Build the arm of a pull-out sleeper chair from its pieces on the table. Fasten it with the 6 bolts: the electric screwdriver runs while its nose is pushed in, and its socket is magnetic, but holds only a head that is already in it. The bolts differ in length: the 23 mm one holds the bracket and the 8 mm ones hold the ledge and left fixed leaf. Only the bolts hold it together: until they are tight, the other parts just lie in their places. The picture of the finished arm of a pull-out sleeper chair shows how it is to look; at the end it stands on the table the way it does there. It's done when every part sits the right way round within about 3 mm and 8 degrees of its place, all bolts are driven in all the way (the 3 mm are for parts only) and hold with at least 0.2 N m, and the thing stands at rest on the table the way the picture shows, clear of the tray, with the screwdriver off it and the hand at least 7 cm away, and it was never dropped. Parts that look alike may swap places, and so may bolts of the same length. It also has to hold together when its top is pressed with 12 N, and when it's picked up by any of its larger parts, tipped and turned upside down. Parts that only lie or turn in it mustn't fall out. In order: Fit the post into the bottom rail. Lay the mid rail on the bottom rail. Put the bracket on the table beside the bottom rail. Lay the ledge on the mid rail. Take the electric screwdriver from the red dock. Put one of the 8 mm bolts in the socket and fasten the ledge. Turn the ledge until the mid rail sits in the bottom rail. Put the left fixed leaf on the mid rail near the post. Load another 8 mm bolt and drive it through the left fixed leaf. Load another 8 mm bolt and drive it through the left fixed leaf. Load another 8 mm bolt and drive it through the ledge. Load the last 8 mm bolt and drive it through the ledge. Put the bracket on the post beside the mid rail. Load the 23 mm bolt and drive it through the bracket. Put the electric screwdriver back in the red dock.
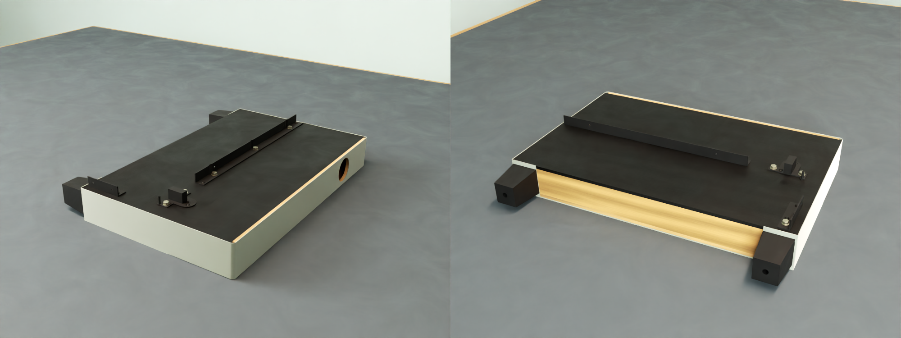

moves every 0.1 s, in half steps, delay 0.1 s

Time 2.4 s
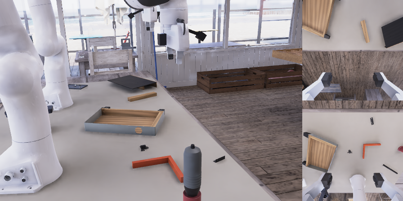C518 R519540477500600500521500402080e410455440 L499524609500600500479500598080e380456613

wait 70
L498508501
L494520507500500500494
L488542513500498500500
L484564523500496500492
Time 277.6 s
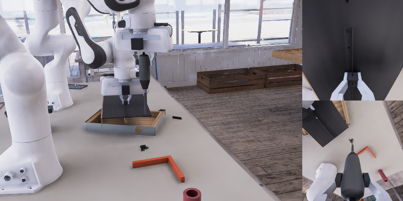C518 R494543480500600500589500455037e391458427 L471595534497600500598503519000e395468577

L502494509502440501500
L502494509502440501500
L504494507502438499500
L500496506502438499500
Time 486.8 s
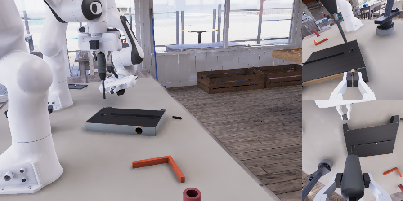C518 R445548551501600501592500460037e402456446 L449594575471524407409522534002e417470623

R497444557504510499500 L477492432490496539500
R498462545502508501500 L485494455493498525500e517512484
R499488527502504501500 L495496480
R501508511
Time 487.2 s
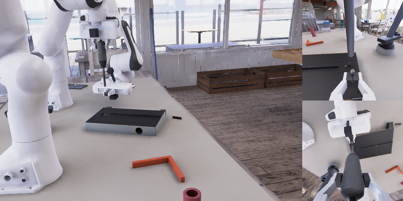C518 R445538562501600502589500454037e406456450 L445592562469511406405500531002e421473619

R499516502 L500500500500498500500
R499512502
R499504502
R500502500500502500500
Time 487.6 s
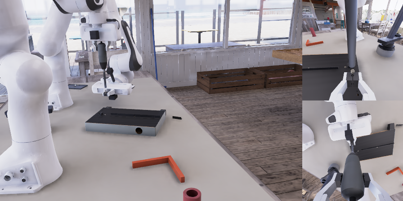C518 R445541563501600503589500454037e407456452 L444592562470511405405500530002e421473618

hold
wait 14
R499498498
R496502493
R496506493
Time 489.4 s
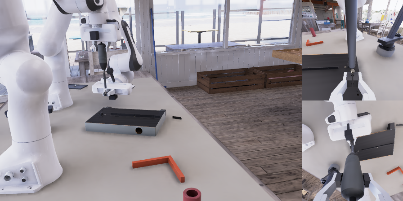C518 R445541563501600503588500453037e407456452 L444592562470511405405500530002e421473618

R499508498
R500506500
R500508500
R500506500
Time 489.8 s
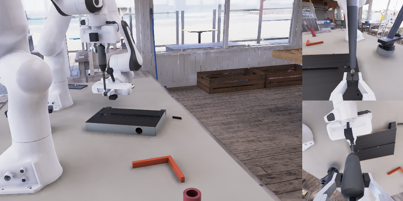C518 R444543562501600503588500453037e407456452 L444592562470511405405500530002e421473618

R500506500
R500504500
R500506500
R500504500
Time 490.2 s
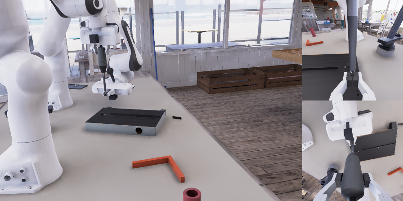C518 R444544562501600503588500453037e407456452 L444592562470511405405500530002e421473618

R500502500
R500502500
R500504500
hold
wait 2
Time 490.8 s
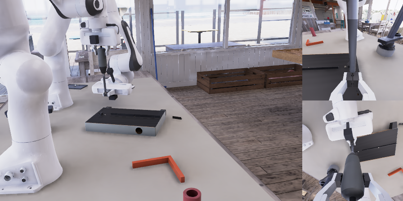C518 R444545562501600503588500453037e408456452 L444593562470511405405500530002e422473618

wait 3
R501500498
R499498498
hold
hold
R501500498
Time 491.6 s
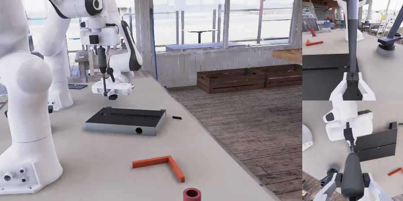C518 R444545562502600504588500453037e407456452 L444592562470511405405500531002e421473618

R501502498
R501506498
R500508500
R500510500
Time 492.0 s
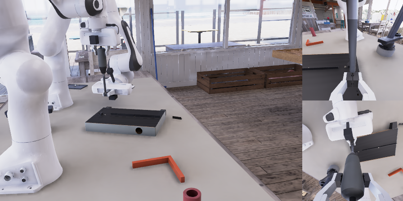C518 R444546562502600504588501453037e407456452 L444593562470511405405500530002e421473618

R500510500
R501510498 L500496500498500501506
hold
R501508498 L502498501500500500500
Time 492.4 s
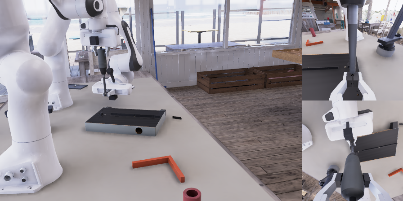C518 R444547562501600504588501453037e408456452 L444592562470510405405500530002e422473618

R498506499498498499500
R498502499498492499500
R500498500500486500500
R501498498499482502500
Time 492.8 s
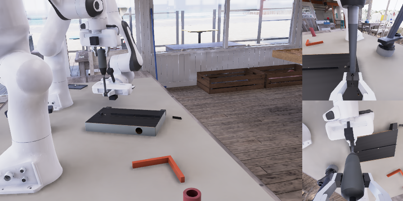C518 R444547562502600503590500455037e408456452 L445593562469511405405500531003e422473618

R500496500499482502500
R500498500500488500500
R500498500
hold
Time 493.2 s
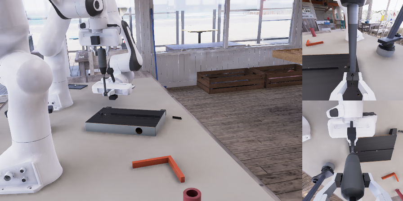C518 R444546562501600504594500466037e408456452 L445592562470511405405500531002e422473618

hold
hold
L500500500500500500514
L500500500500500500506
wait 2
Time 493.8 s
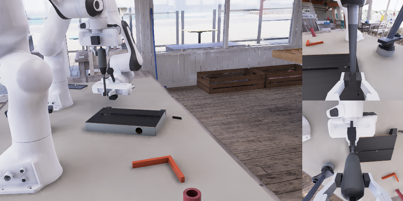C518 R444546561501600504594500466037e408456452 L445592562470511405405500531007e422473618

L500500500500500500497
R500496500
L500500500500500500506
R500494500
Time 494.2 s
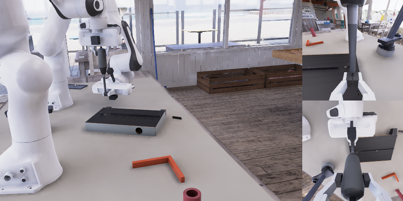C518 R444546561501600503594500466037e408456452 L445592562470511405405500531002e422473618

R500490500
R500486500
R499486502
R500484500
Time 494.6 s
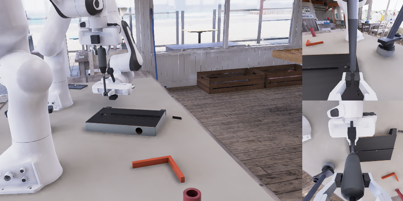C518 R444545561501600504594500466037e407456452 L445592562470511405405500531006e422473618

R500484500
R500486500
R500488500
hold
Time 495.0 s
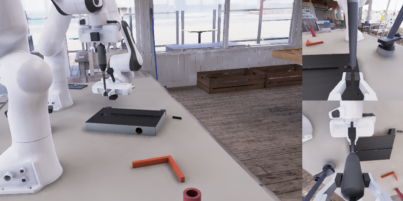C518 R444542562501600504594500466037e406456451 L445592562470511405405500531006e422473618

hold
L500500500500500500497
hold
hold
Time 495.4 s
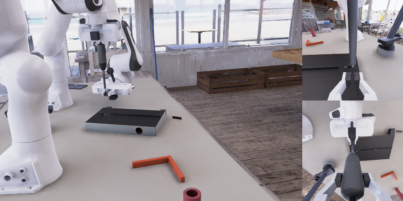C518 R444541562501600504594500466037e406456451 L445592562470511405405500531006e422473618

hold
hold
hold
hold
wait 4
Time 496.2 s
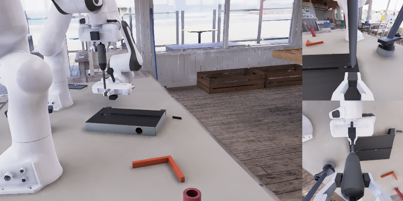C518 R444541562501600504594500466037e406456451 L445592562470511405405500531000e422473618

hold
hold
hold
hold
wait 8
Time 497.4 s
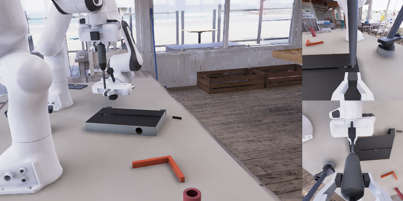C518 R444541562501600504594500466037e406456451 L445592562470511405405500531000e422473618

hold
hold
hold
hold
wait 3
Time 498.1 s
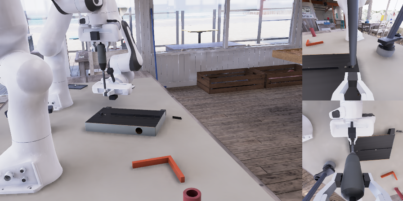C518 R444541562501600504594500466037e406456451 L445592562470511405405500531000e422473618

hold
hold
hold
hold
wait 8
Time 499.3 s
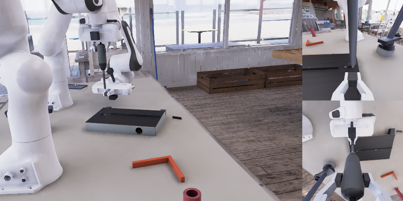C518 R444541562501600504594500466037e406456451 L445592562470511405405500531000e422473618

hold
hold
hold
hold
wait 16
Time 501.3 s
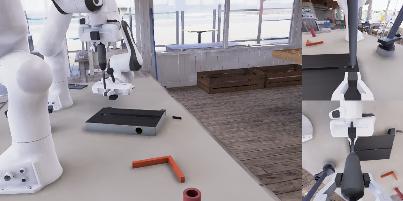C518 R444541562501600504594500466037e406456451 L445592562470511405405500531000e422473618

hold
hold
hold
hold
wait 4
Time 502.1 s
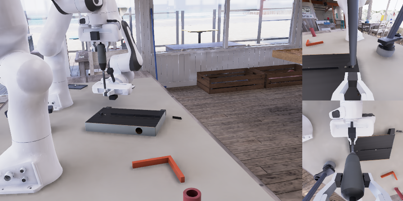C518 R444541562501600504594500466037e406456451 L445592562470511405405500531000e422473618

hold
hold
hold
hold
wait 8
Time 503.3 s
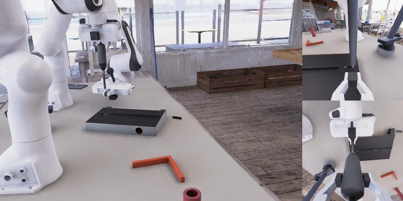C518 R444541562501600504594500466037e406456451 L445592562470511405405500531000e422473618

hold
hold
hold
hold
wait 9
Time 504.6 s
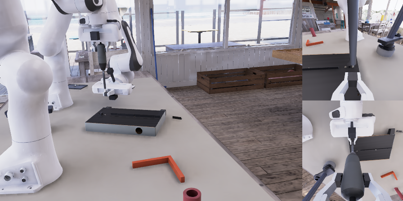C518 R444541562501600504594500466037e406456451 L445592562470511405405500531000e422473618

R499498498 L499500504
R496496491 L501500511
R493498480 L507502514502500499500
R490502466 L511508507512502495500
R485512455 L513516491527504491500
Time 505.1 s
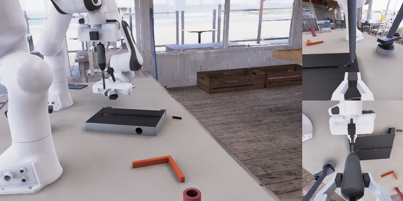C518 R444541560501600504594500466037e405456449 L445592563470511405405500531000e422473619

R482536450498500499500 L511524466543508485500
R482556450 L512530449550508482500
R484568450498500501500 L510534447548508482500
R486562459 L508534456540506484500
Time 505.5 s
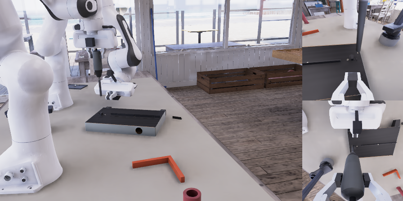C518 R440549550501600503594500466037e399456443 L448597558468538413406500535000e415469612

R490550475 L505534474525504490500
R495534488 L503530490514500495500
R499520496 L501524498
R501512498 L501514498501500498500
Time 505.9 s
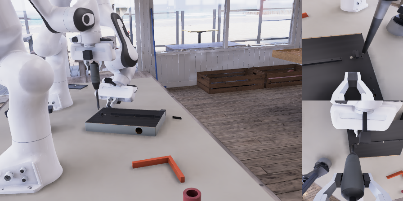C518 R438560544501600503594500466037e398456443 L449604552468557424407499538000e415469606

L500506500
hold
hold
hold
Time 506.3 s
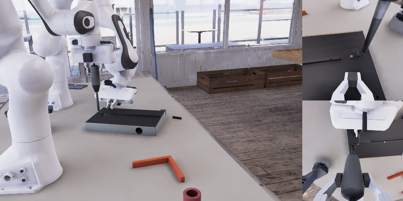C518 R438562543501600503594500466037e399456444 L449606552469557424407500538000e416470605

hold
hold
hold
hold
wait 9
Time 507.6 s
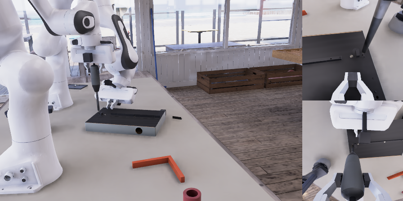C518 R438562543501600503594500466037e399456444 L449606552469557424407500538000e416470605

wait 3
R500500500 L500504500
R498504499 L500506500
R498506499 L499508502
R500504500 L499508502
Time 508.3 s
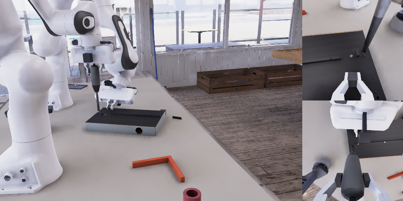C518 R438562543500600503594500466037e399456444 L449607552469557424407500538000e417470605

R500504500 L500506500
R500504500 L500504500
L500504500
L500504500
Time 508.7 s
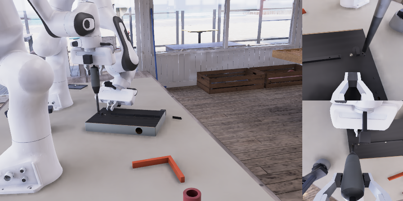C518 R438563543500600503594500466037e400456445 L449608552469557424407500538000e418471605

hold
L500504500
hold
hold
hold
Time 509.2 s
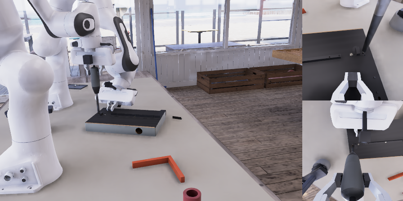C518 R438564543501600503594500466037e400456445 L449609553469557424407500538000e418471605

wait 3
R500500500
hold
R500502500
R502502501
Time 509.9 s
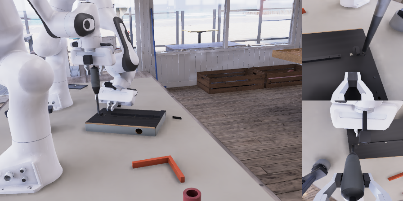C518 R438564543501600503594500466037e400456445 L449609553469557424407500538000e418471605

hold
R500500500
R500502500
hold
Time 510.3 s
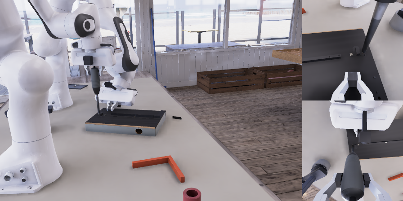C518 R438565543501600503594500466037e400456445 L449609553469557424407500538000e418471605

R500502500
hold
R500500500
R500500500
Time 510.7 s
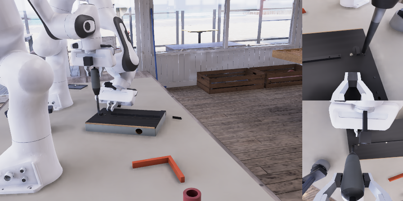C518 R438565543501600503594500466037e401456446 L449609553469557424407500538000e418471605

R500502500
R500502500
R500502500
hold
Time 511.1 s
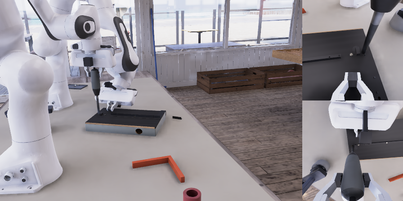C518 R438566543501600503594500466037e401456446 L449609553469557424407500538000e418471605

R500502500
R500504500
R500498500 L500500500
hold
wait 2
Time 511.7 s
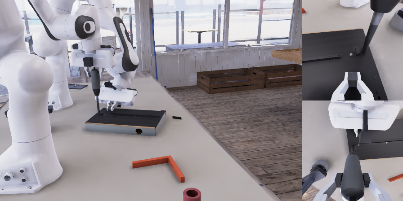C518 R438566543501600503594500466037e401456446 L449609553469557424407500538000e418471605

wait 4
R500502500 L500502500
R501504498 L500504500
R501508498
R500508500
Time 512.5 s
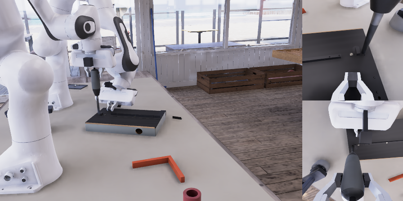C518 R438566543500600503594501466037e401456446 L449609553469557424407500538000e418471605

R500508500
R500508500
hold
hold
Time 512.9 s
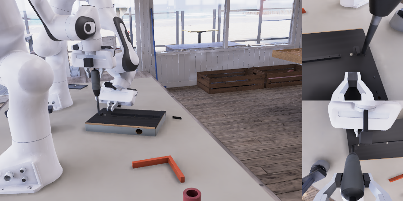C518 R438567543500600502594500466037e402456447 L449609553469557424407500538000e419471605

hold
R498508499
hold
R501508498
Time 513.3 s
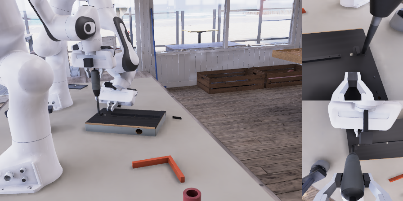C518 R438567544501600502594500466037e402456447 L449609553469557424407500538000e419471605

R501508498
hold
hold
hold
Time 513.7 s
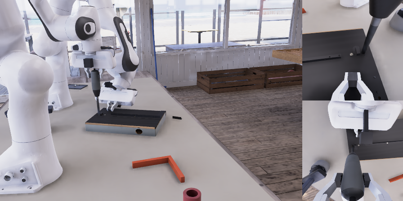C518 R438567544501600502594500466037e402456447 L449609553469557424407500538000e419471605

hold
hold
hold
hold
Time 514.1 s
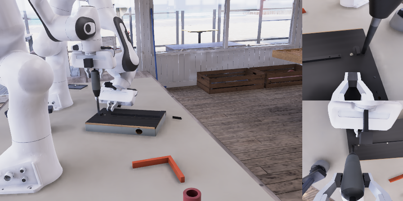C518 R438567543500600502594500466037e402456447 L449609553469557424407500538000e419471605

hold
hold
R500508500
hold
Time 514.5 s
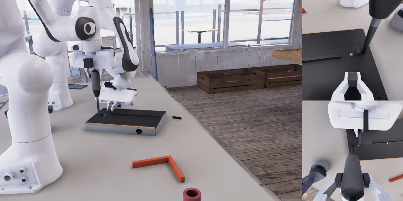C518 R438567543500600502594500466037e402456447 L449609553469557424407500538000e419471605

hold
hold
R499508498
hold
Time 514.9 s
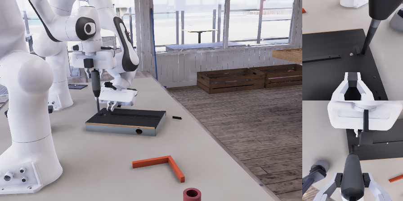C518 R438568544500600502594500466037e402456447 L449609553469557424407500538000e419471605

hold
hold
hold
hold
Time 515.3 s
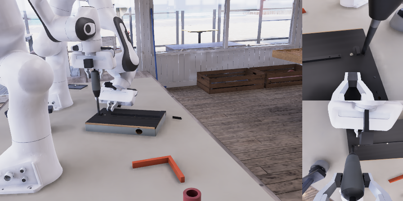C518 R438568543501600503594500467037e402456447 L449609553469557424407500538000e419471605

hold
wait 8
R500504500
R500498500
R501488498
